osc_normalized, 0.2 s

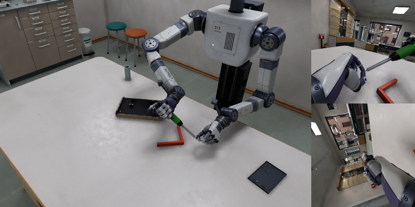R 673 53 243, 52 62 58, 82 -19 -54, 0, tips 54 100 78, 23 34 62, 5 29 64, -11 31 69, -28 42 75. L 587 173 68, 70 -49 -52, -70 -60 -39, 0, tips 17 -40 106, 19 -52 108, 7 -45 63, -10 -43 56, -22 -42 51. Base. Camera 1298 573 856, -59 -55 -59, -68 74 0

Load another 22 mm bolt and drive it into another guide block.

[0.000, 0.000, 0.000, 0.000, 0.000, 0.000, 1.00, 0.000, 0.000, 0.000, 0.000, 0.000, 0.000, 0.000, 0.000, 0.000, 0.000, 0.000, 0.000, 0.000, 0.000, 0.000, -0.007, 0.015, -0.011, 0.000, 0.000, 0.000, 1.00, 0.000, 0.000, 0.000, 0.000, 0.000, 0.000, 0.000, 0.000, 0.000, 0.000, 0.000, 0.000, 0.000, 0.000, 0.000, 0.000, 0.000, 0.000]
